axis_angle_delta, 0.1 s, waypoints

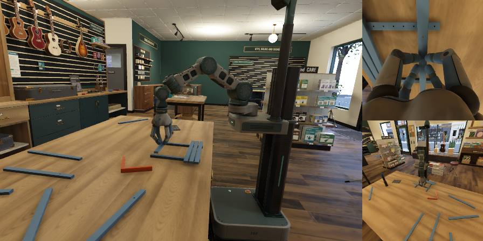R 594 302 62, -4 1 -100, 59 -80 -3, 22, tips 0 -20 156, 21 0 155, 0 21 156, -20 0 156. Base. Camera 474 1295 398, 2 -98 -21, -100 -3 4

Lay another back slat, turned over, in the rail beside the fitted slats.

position: -3.9 1.6 0.2; rotation: 0.20 0.98 -0.02 4.1; gripper: 0.7; thumb: 0.0 1.0 -0.5; index: -1.6 0.0 -0.8; middle: 0.0 -1.8 -0.9; ring: 1.7 0.0 -0.9
